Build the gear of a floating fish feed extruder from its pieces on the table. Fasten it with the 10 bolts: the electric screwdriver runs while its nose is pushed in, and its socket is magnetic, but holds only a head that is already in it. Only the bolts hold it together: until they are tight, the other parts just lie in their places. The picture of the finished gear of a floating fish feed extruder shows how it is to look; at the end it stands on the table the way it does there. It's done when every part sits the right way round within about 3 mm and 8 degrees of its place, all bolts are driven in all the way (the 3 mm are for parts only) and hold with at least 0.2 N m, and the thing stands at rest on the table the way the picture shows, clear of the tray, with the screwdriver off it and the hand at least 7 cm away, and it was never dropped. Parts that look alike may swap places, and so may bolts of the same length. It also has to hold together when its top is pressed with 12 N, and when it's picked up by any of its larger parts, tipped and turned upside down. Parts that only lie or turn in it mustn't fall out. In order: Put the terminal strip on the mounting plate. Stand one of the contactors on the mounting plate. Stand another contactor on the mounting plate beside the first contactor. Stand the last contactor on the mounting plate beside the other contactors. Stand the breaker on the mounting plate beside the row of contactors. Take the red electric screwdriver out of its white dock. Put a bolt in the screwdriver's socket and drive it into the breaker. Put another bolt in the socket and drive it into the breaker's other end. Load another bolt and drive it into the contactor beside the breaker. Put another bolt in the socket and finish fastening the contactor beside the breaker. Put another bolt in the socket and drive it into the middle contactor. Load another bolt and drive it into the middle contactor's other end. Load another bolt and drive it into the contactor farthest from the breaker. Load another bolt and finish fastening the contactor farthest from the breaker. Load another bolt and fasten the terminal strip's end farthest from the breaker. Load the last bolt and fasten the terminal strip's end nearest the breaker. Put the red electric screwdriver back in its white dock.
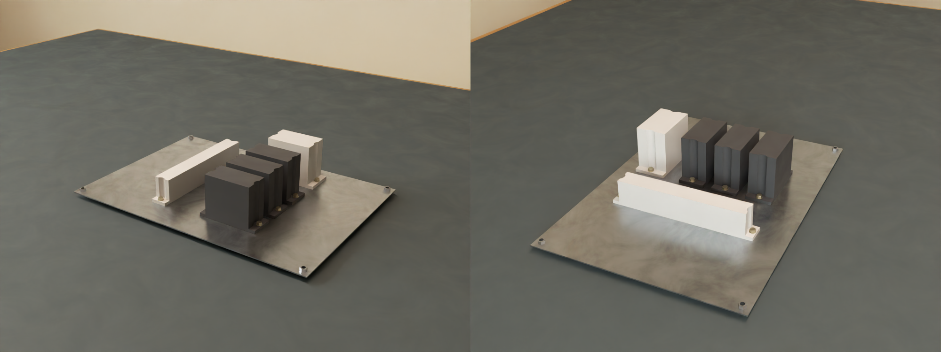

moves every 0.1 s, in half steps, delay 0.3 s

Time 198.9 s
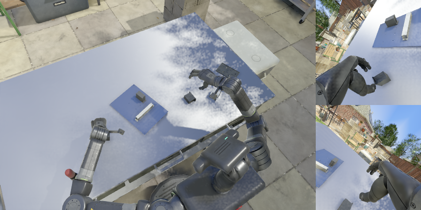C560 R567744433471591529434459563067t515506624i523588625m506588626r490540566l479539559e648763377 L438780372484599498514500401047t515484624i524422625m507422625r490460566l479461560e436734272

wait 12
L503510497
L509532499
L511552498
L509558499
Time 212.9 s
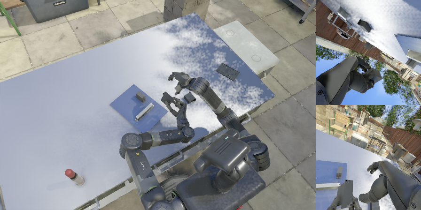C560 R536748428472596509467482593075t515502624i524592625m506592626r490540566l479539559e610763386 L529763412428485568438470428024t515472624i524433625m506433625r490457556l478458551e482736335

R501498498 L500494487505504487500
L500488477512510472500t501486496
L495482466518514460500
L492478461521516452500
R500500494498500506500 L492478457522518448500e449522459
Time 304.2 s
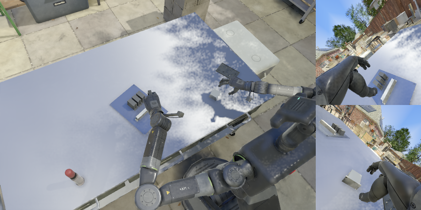C560 R624786452470593521422463551069t515505625i524589625m507589625r491540566l479539560e733741411 L506744397488590541522543412067t515494625i524412626m506412625r490460566l479461560e502712279

hold
hold
hold
hold
L500498500
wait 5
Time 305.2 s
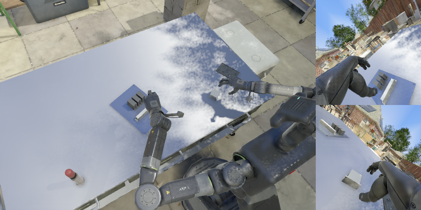C560 R624786452470593521422464551069t515505625i524589625m507589625r491540566l479539560e733741411 L506745397488591541522542412067t515494625i524412626m506412625r490460566l479461560e502712279

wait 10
R499500502
R487506502493500491500
R470514502486500480500
R451520500480500467500
R441528500475500462500
R446534498476498464500
R458540498482498473500
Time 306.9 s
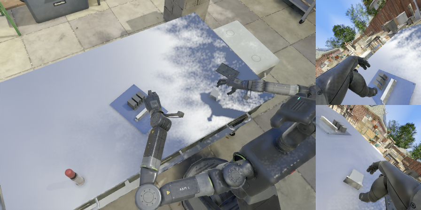C560 R621789453478596515420473553069t515505625i524589625m507589625r491540566l479539560e729743414 L506745397488591541522542412067t515494625i524412626m506412625r490460566l479461560e502712279

R477544498491498484500
R492542499496500492500
R503528499
R503510499t500502500i500498500m500498500
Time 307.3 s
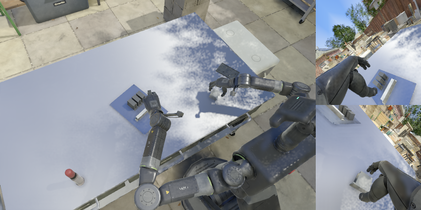C560 R611796452500600500416500554069t515505625i524589625m507589625r491540566l479539560e711749423 L506745397488591541523542412067t515494625i524412626m506412625r490460566l479461560e502712279

Rt500507500i500493500m500492500
Rt500511500i500488500m500488500
Rt500511500i500489500m500489500
Rt500502500i500499500m500499500
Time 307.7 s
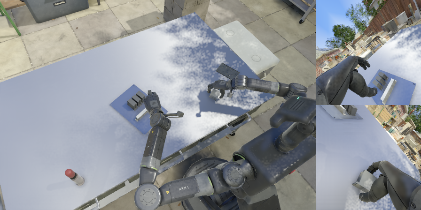C560 R611801452502600499416502554067t515505625i524588625m507588625r491540566l479539560e708751423 L506745397488591541522542412067t515494625i524412626m506412625r490460566l479461560e502712279

Rt500506499i500499499m500498499r499501498l500500498
Rt501513498i499496499m500495498r500500497
Rt501515497i499493499m500493498r500500497l501500497
Rt501517497i499490499m499490498r500500497
Rr500500497l501501498
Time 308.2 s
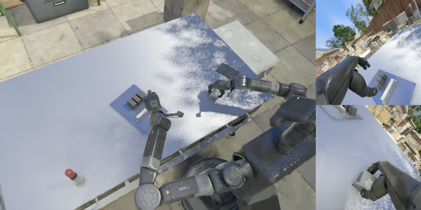C560 R611801452502600499416502554049t515515624i524579625m507579625r490540565l479539559e708751423 L506745397488591541522542412067t515494625i524412626m506412625r490460566l479461560e502712279

Rr500500497l500500498
Ri500491499r500500497l500500498
Rl500500498
Rt500516497r500501497l500501498
Rl500501498
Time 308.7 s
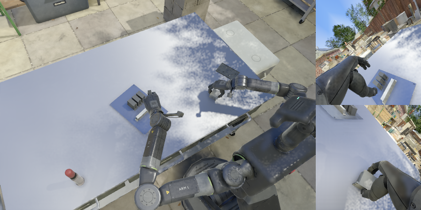C560 R611801452502600499416502554046t516516624i523578625m506578625r490540561l479540555e708751423 L506745397488591541522542412067t515494625i524412626m506412625r490460566l479461560e502712279

Rl500501498
Rr499501499
Rl500501499
Rr500501499
Rr500502499
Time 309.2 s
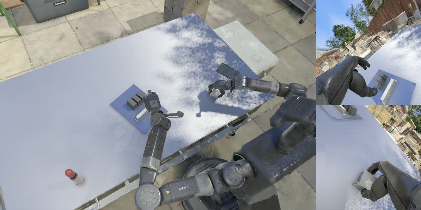C560 R611801452502600500416502554046t515516624i524577625m506577625r490541557l478541552e708751423 L506745397488591541522542412067t515494625i524412626m506412625r490460566l479461560e502712279

hold
hold
hold
hold
hold
hold
hold
hold
Rm500491498
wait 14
R503494499
R502474501 L501498498
R500448500504500501500
R490428492512496502500 L502498501499498497500
R479422482523492502500 L507498505494496494500m500499500
R466432471538486501500 L516496514484492484500
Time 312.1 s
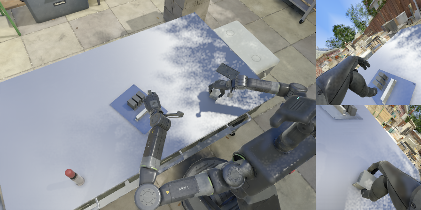C560 R611800452502600499416502554046t515516624i524577625m506577625r490543556l478542551e708751423 L506745397488591541522542412067t515494625i524412626m506412625r490460566l479461560e502712279

R456444463550482503500e474504508 L526494522476486472500t500501500i500499500e488472559
R453456460556480505500 L532494530470480466500
R453458460557480505500 L535494533464478462500
R453462460556482505500 L538494537463478460500
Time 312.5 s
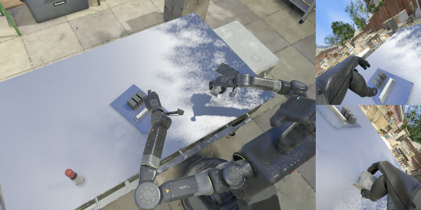C560 R607786450500599514414493550046t515516624i524577625m506577625r490543556l478542551e707748425 L507745398492593536527537411068t515494625i524412626m506412625r490460566l479461560e501711282

R453462460556482505500i499492499 L539494535463478460500i500499500m500499500
R453462460556480505500t501517498 L537494532463478460500
R453462460557480505500e460522499 L537496532463478460500t500501500e512474587
R454462463557480505500 L537496532463478460500
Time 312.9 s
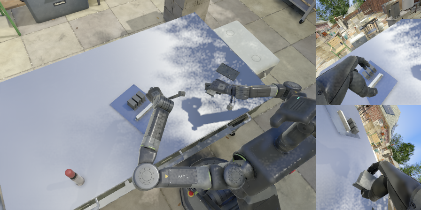C560 R597777443494586550408475532046t515516624i524577625m506577625r490543556l478542551e700752426 L515744403513598514545507411069t515495625i524411626m506411625r490460566l479461560e500705298

R454462463557480505500 L537496532463478460500m500499500
R453462465556480505500 L536498532465478460500
R452464466556480505500 L536500530463478460500t500501500i500499500
R454464467557480505500m500492499e468506500 L536502530463478460500
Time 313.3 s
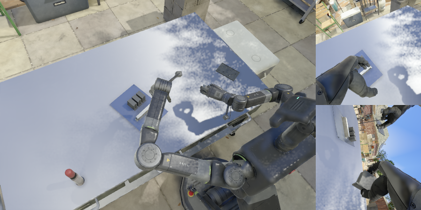C560 R587770437483561577407465508046t515516624i523577625m506577625r490543556l478542551e692757425 L523744409540592494555471422070t515496625i524411626m506411625r490460566l479461560e502700316

R454464467557480505500t500518497 L536500530463478460500
R454464469556482505500 L536502530465478460500
R454464469556480505500 L537500528465478460500t500501500i500499500m500499500e535514569
R456464470556480505500t500517497m500491498 L536502525466478463500
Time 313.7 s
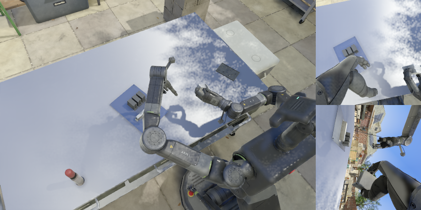C560 R577761431470528591408464481046t515516624i523577625m506577625r490543556l478542551e685760425 L531743415565573480553438442072t515496625i524410626m506410625r490460566l479461560e507700331

R457466472554480504500e473484512 L531502521469480468500
R460470475547484504500 L524502517477486475500
R469476481537486502500 L516500510486492485500
R483484488523492502500
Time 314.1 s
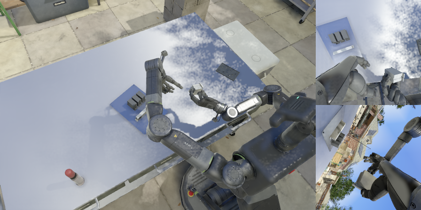C560 R567753425458491590413474457046t515516624i523577625m507577625r490543556l478542551e679759425 L538742420585548477539414467073t515497625i524409626m506409625r490460566l479461560e513703345

hold
L503498497500500500500
L503498499
hold
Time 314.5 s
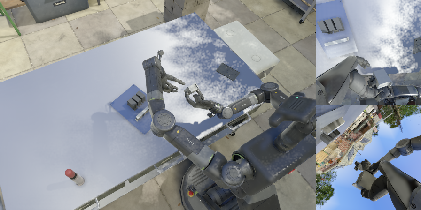C560 R560748421451468581418486444046t515516624i523577625m507577625r490543556l478542551e675757427 L542742423591534478530407480073t515497625i524409626m506409625r490460566l479461560e517706350

hold
hold
hold
hold
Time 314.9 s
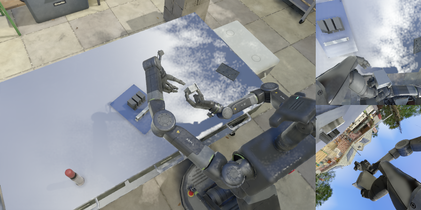C560 R560748421451467580418486444046t515516624i523577625m507577625r490543556l478542551e675757427 L542742423591534478530407480073t515497625i524409626m506409625r490460566l479461560e517707351

hold
hold
hold
Rt501517497
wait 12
Rt500517497
hold
L514502496498500499500
L530510493497500497500
L543514492497500497500
L548514489497498497500
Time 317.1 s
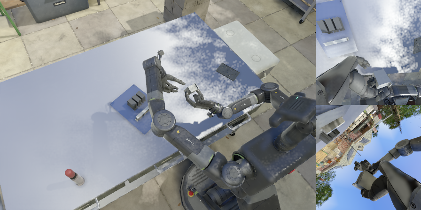C560 R560748421451467581418486444046t515516624i523577625m507577625r490543556l478542551e675757427 L542742423591534478530407480073t515497625i524409626m506409625r490460566l479461560e517707351

L548512489
L542512489e494500492
L528506493
L512500496
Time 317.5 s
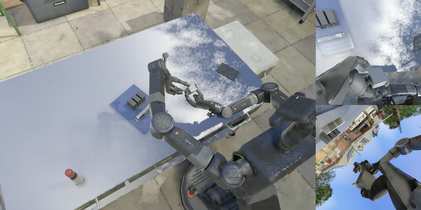C560 R560748421451467581418486444046t515516624i523577625m507577625r490543556l478542551e675757427 L550745422592532478528406483073t515497625i524409626m506409625r490460566l479461560e516708349

hold
hold
L503498499t500497500i500503500m500504500
Lt500491500i500509500m500510500
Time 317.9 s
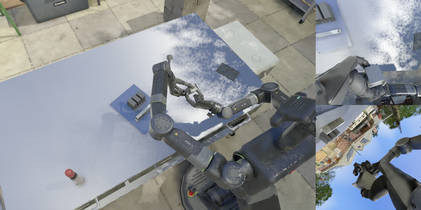C560 R560748421451467581418486444046t515516624i523577625m507577625r490543556l478542551e675756427 L555746421592532478528406483073t515497625i524409626m506409625r490460566l479461560e515708348

Rm499491497 Lt500489500i500511500m500512500
Lt500490500i500510500m500505500
Lt500497500i500504500m500501500
Rm500491498 Lt500501500i500501500m500501500
Lt501494499i499504499m500505499r500500499l500500499
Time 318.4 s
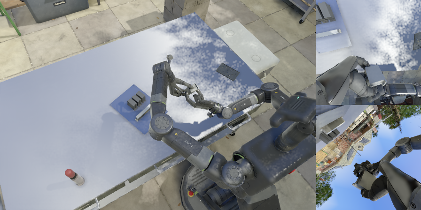C560 R560748421451467581418486444046t515516624i523577625m507577625r490543556l478542551e675756427 L555746421592531478528406483058t515490625i524417626m506418625r490460566l479461560e515708348

Lt501487498i499507499m500508498r500500497l501500497
Lt501484498i499509499m500509498
Lr500500497l501499497
Lt500483498i499511499m500511498r500500497l501500497
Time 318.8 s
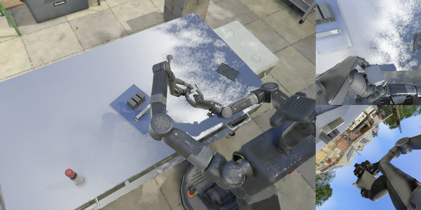C560 R560748421451467581418486444046t515516624i523577625m506577625r490543556l478542551e675756427 L555746421592532478528406483052t515487624i524420625m506420625r490460565l479461559e515708348

Ll500500498
Lr500500497l500500498
Ll500500498
Rt502517497 Lr500499497l500499498
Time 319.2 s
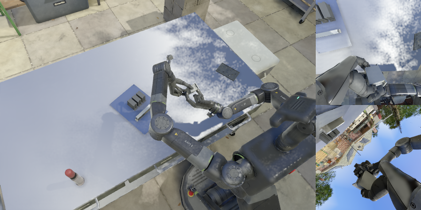C560 R560748421451467581418486444046t515516624i523577625m506577625r490543556l478542551e675756427 L555746421592532478528406483050t515486624i524421625m506421625r490460561l479461555e515708348

Ll500499498
hold
Lr500499499l500499499
Ll500499499
Lr500499499
Lr499499499l500499499
Lr499499499
Lr500498499
hold
Rt501510499i500495500m500494499 Lr500499500
Rt500502500i500499500m500499500
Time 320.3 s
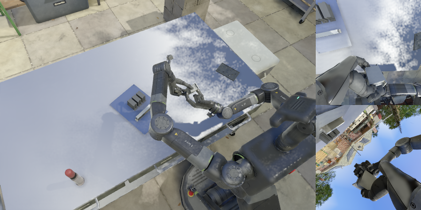C560 R560748421451467581418486444046t515516624i523577625m506577625r490543556l478542551e675756427 L555746421592532478528406483050t515486624i524421625m506421625r490457556l478458551e515708348

Rt500499500i500501500m500501500
Rt500499500i500501500m500501500 Li500509499
Rt500498500i500502500m500502500
Rt500498500i500503500m500502500
Rt501493500i500507500m500507500r500498502l500499502
Rt501493500m500507500r500499504l501498503
Rr500497505l501498505
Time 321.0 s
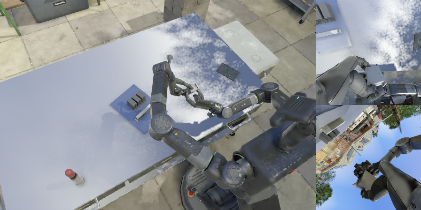C560 R560748421451467581418486444051t514513624i523580625m506580625r490543556l478542551e675756427 L555746421592532478528406483050t515486624i524421626m507421625r490457556l478458551e515708348

Rt500498500i500502500r500499506l500499504 Lm499510498
R505500491r500500504
R517506474r500501503l500500502 L501498498
R533512459497500501500r500500502e515518493
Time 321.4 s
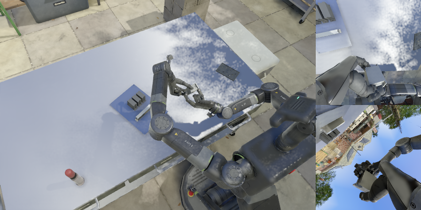C560 R560748421451467581418486444065t515507624i523586625m506587625r490540561l479540555e675756427 L555746421592532478528406483050t515486624i524421626m507421625r490457556l478458551e515708348

R550510454490502503500r500500502l500500502
R558496474480506503500 L501498498
R557468520466508507500r500500501l501500501 L498498499501502503500
R553446561454512509500e543472515 L485502499499506510500
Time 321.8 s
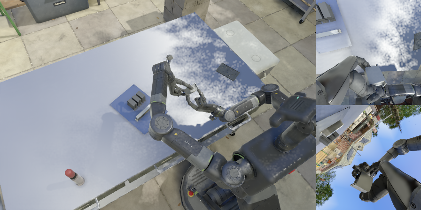C560 R564750415451468581418485444066t515506624i524587625m506587625r490541565l478540558e677758426 L555746421592532478528406483050t515486624i524421626m506421625r490457556l478458551e514708348

R553434584447514511500 L462510499497512522500
R555434585445514511500 L436516501496520535500
R559438586445514511500e553446518 L416522498497526545500
R562444583444514510500 L406526497495530551500
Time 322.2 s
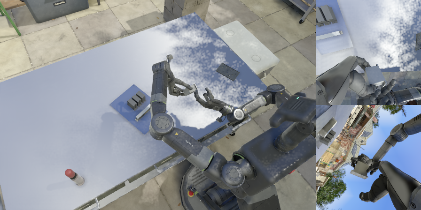C560 R575745421457487589416468455066t515506624i524587625m506587625r490541566l479540559e684758426 L552747420590535476532407483050t515486624i524421626m506421625r490457556l478458551e515708348

R565452580443514512500 L401526497494532553500
R567462576441516511500 L401526497494532553500
R572474574441516511500e566444498 L402528495496532554500e524486521
R574482568441516511500 L400530495495532556500
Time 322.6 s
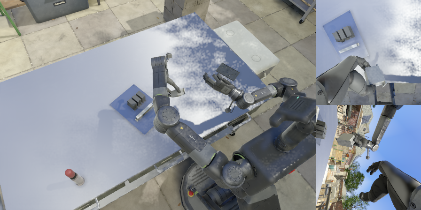C560 R587734439465520592416449479066t515506624i524587625m506587625r490541566l479540559e695748429 L535753420570559460555419478050t515486624i524421626m506421625r490457556l478458551e520704354

R581494566441516511500 L399532497495532556500
R583506561441514511500 L401534497495532556500t501484498
R584516557441514511500 L400538495495532556500
R585526553441514511500 L400538495495532556500m500509498
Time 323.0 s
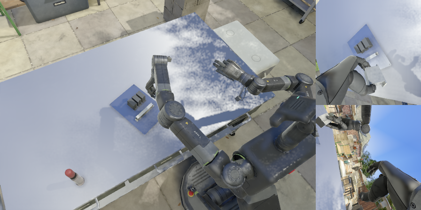C560 R602731453472553580420441511066t515506624i524587625m506587625r490541566l479540559e709737429 L514760419535577446574442466050t515486624i524421626m506421625r490457556l478458551e525702359

R588534550441516511500 L398538494495534556500
R586536545444514510500 L398538494496534554500
R575532539451512508500 L398540494497532552500e481540487
R557524531461510508500 L405550492497528545500
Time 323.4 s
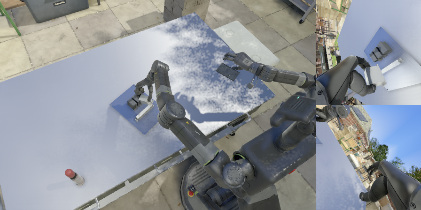C560 R619736464473578556427445542066t515506624i524587625m506587625r490541566l479540559e724729422 L492768419494580440582470451050t515486624i524421626m506421625r490457556l478458551e525704359

R533514516477506505500 L428562494496520535500t501485498e489568494
R513506505e506492496 L453570496498512523500i499508499
R504500501498500499500 L478574497500506511500
L492560497
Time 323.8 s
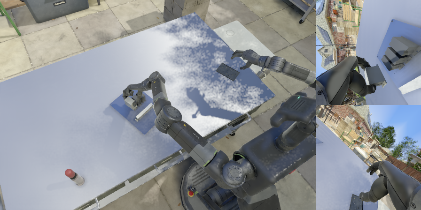C560 R632743470471590532435457563066t515506624i524587625m506587625r490541566l479540559e735723414 L472776418457570443576494435050t515486624i524422626m506421625r490457556l478458551e522711357

R499498496 L501542498
L501522498
R499496496500500500500 L501510498
L499508496
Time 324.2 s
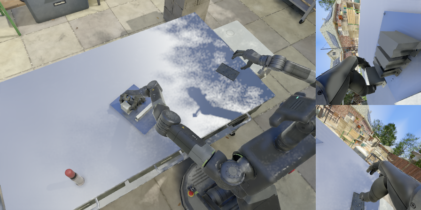C560 R633744471471591530435459564066t515506624i524587625m506587625r490541566l479540559e736722413 L467790418450566444574499433050t515486624i524422626m506421625r490457556l478458551e523722358

hold
hold
hold
hold
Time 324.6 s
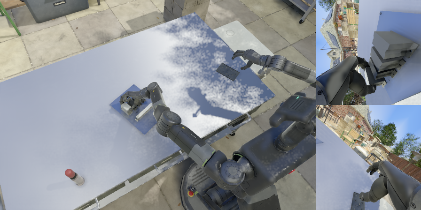C560 R633744471471591529435459564066t515506624i524587625m506587625r490541566l479540559e736722414 L467792418450567444574499433050t515486624i524422626m506421625r490457556l478458551e524725359

hold
R499498497
hold
hold
hold
hold
Lt500485498
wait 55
L499502497504500501500
L497506497507500505500
L497508497
L499506497504498501500
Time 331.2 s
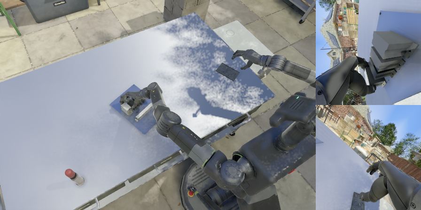C560 R633744471471591529435459564066t515506624i524587625m506587625r490541566l479540559e736722414 L467792418450567445574499433050t515486624i524422626m506421625r490457556l478458551e524725359

L501506498
L501504498
L501504498
L501504498
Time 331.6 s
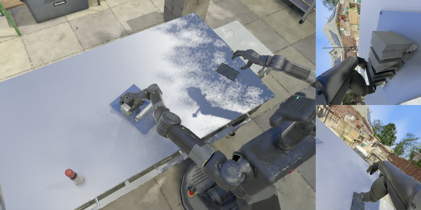C560 R633744471471591530435459564066t515506624i524587625m506587625r490541566l479540559e736722414 L467794418449568446574503433050t515486624i524422626m506421625r490457556l478458551e524726358

hold
hold
Lt501485498i499508499
hold
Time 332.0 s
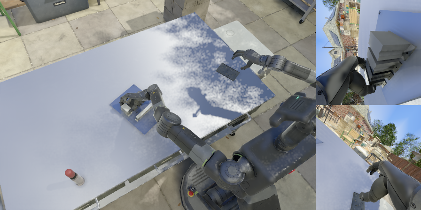C560 R633744471471591530435459564066t515506624i524587625m506587625r490541566l479540559e736722414 L467795418450568446575503433049t515486624i524422625m506421625r490457556l478458551e525727359

hold
hold
hold
hold
hold
hold
hold
hold
hold
hold
hold
hold
hold
hold
hold
Lt502485498
hold
hold
hold
Lt502484498
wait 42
Lt502486498m500508499
Lt501494500i500503500m500504500
Lt500501500i500499500m500499500
Lt500501500i500499500
Lt500501500i500498500m500498500
L499498497t500502500i500498500m500498500
Lt500504500i500496500m500496500
Lt501507500i500493500m500493500r500502503l500502504
Lr500501503l500501503
Lm500497500r500502506l501502506
Lt500501500r500501504l501500503
